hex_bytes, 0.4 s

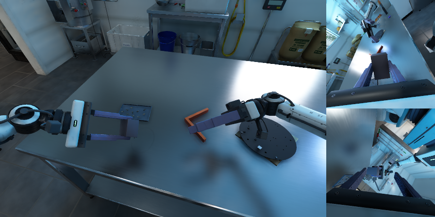R 101 377 285, -95 15 -26, 1 -84 -54, 104. L -121 409 311, 86 45 24, -8 58 -81, 53. Base. Head 0 45. Camera 1294, 0 71 70, 100 0 0

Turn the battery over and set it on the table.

75180892468E71484D300AF2834A14A04AB06A7A96800800800800800
